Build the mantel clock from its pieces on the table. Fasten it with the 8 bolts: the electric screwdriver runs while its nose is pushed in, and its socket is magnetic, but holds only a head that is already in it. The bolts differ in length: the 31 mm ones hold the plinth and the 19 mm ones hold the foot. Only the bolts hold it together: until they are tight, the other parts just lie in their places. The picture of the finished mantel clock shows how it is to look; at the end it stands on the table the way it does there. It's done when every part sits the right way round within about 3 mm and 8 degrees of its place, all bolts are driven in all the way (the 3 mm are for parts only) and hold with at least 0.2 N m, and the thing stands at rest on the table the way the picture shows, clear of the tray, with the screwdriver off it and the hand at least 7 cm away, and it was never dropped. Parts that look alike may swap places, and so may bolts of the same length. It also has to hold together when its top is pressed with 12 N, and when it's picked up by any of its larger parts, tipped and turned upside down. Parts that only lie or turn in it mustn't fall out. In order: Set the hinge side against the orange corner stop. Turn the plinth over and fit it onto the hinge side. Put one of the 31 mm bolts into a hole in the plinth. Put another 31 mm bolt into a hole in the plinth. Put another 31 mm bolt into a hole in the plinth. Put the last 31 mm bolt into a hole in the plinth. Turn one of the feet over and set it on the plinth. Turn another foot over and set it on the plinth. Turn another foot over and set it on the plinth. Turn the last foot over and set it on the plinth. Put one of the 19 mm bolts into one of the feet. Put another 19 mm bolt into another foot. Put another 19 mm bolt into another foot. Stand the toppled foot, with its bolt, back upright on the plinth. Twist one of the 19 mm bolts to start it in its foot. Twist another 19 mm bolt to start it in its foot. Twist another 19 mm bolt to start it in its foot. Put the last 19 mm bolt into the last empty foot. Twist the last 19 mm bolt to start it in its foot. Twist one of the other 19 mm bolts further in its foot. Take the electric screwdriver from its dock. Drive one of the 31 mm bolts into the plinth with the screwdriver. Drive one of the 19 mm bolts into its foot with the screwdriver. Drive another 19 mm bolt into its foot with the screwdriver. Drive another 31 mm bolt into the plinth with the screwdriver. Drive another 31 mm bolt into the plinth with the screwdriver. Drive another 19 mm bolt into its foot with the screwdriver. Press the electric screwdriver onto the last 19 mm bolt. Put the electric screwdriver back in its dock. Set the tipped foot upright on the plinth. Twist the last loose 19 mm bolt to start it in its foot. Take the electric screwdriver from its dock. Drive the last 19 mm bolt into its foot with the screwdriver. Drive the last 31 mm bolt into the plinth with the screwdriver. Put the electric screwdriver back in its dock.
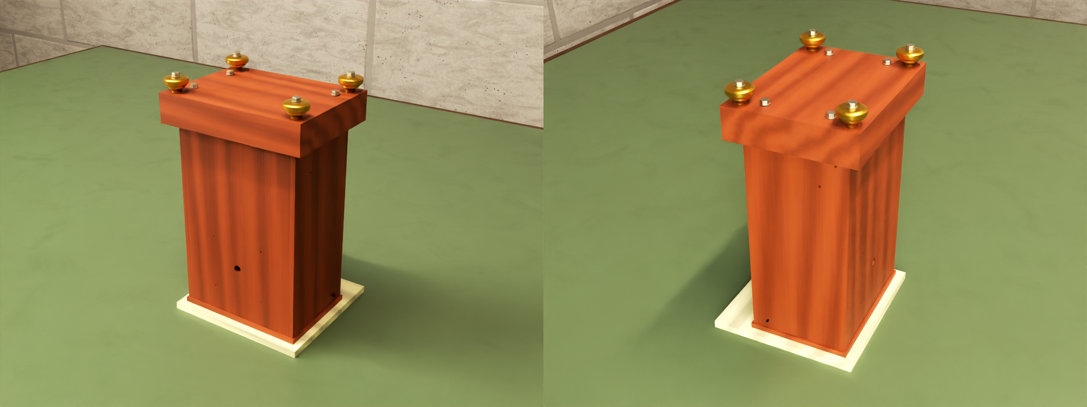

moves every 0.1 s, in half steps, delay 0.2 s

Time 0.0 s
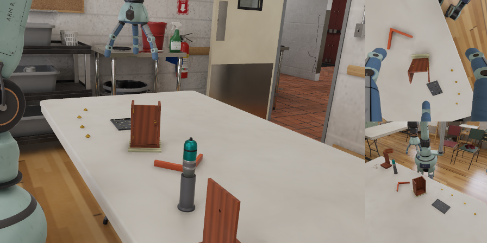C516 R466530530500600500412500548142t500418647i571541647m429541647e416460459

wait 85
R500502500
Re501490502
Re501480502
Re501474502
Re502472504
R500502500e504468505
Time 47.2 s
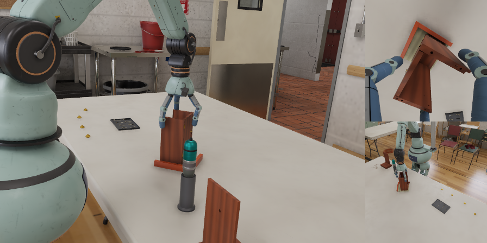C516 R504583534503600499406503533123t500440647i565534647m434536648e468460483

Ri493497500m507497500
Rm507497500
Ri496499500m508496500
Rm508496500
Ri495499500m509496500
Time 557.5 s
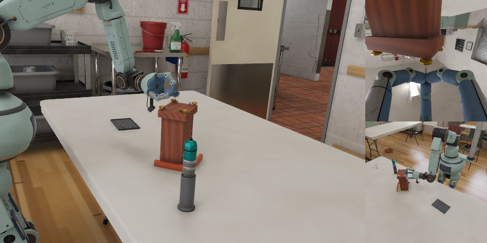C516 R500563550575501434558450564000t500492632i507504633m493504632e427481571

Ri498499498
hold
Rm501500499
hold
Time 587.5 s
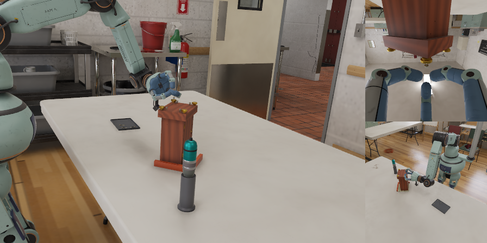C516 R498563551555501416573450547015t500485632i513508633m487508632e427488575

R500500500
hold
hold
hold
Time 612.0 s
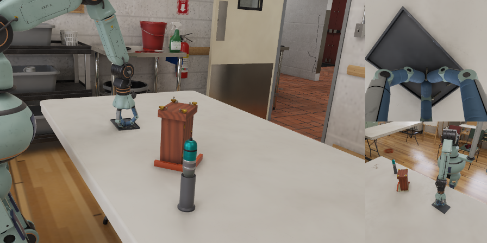C516 R445621624503600509563505422006t500489632i510505632m491506632e415483585

Rm498501501
hold
R500504500
R500502500
hold
Rm498501502
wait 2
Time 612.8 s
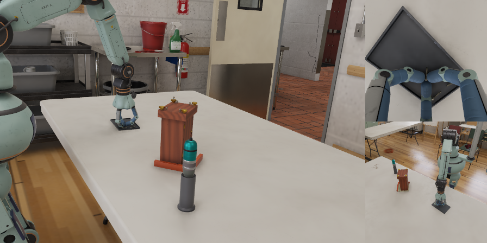C516 R445621624503600509563505423006t500489632i510505632m491506631e415483585

hold
Rt500501501i498499501m499500503
Rt500504501i496498501m503498502
Ri496498500m503498501
Rt500505500i495497500m504497501
Rt500501499i497499498m501499499
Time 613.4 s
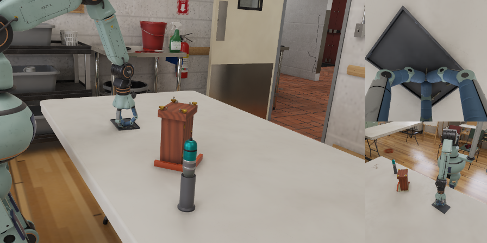C516 R445620624503600509563505423002t500491633i508504633m492505633e415483585

R501502502t500503497i495497496m504497496
Rt500504495i493496493m507496493
Rt500503496i495497495m505497495
R500500500t500503497
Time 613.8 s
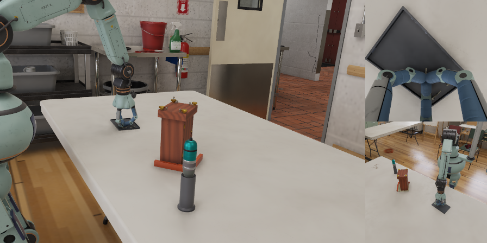C516 R445621624503600509563505422000t500492632i506504632m492504632e415483585

Rt500504497m506497496
hold
hold
R500502500
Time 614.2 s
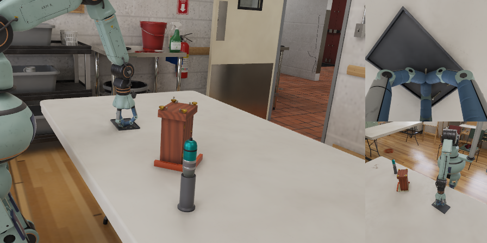C516 R445621624503600509563505422000t500491632i506503632m492504632e415483585

hold
hold
hold
hold
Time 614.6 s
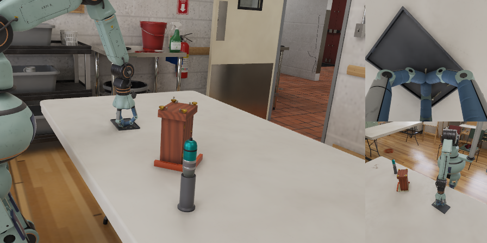C516 R445621624503600509563505422000t500491632i506503632m493504632e415483585

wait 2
R500498500
R500494500
R500488500
R500484500
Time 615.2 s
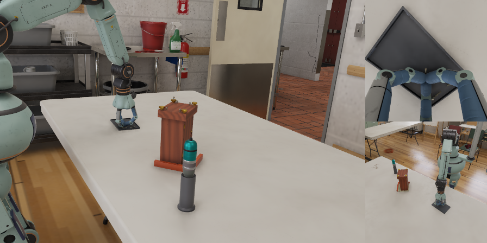C516 R445620624503600509563505423000t500491632i506503632m493504632e415483584

R500482500
R500482500
R500488500
hold
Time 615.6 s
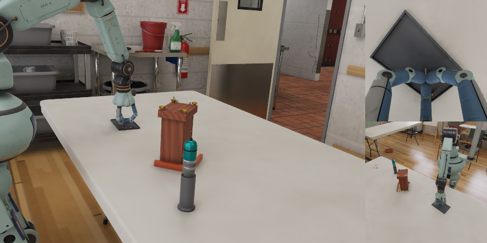C516 R445617624503600509563505423000t500491632i506503632m493504632e415480583

hold
R500500500i495497497
hold
Rm506497495
hold
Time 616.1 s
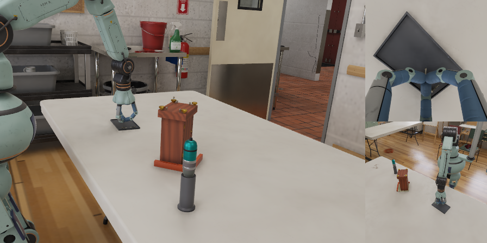C516 R445616624503600509563505423000t500491632i506503632m493504632e414479583

hold
Rt500505497m506497496
hold
hold
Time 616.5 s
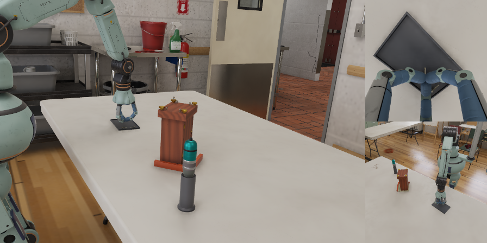C516 R445616624503600509563505423000t500491632i506503632m493504631e414479583

hold
Rt500505496i495498497m505498497
hold
R500508500t500504497i497499498m504498498
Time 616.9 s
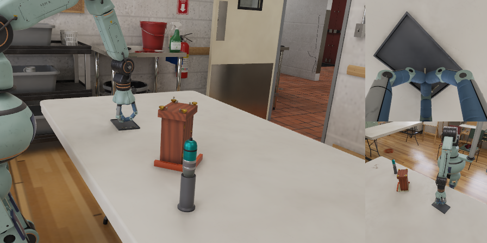C516 R445616624503600509563505423000t500491633i506502632m494503631e414479583

R501520497t500503497m503498498
R501522497i498499499m502498499
R499518498
R499510498t500501499i499500500m501499500
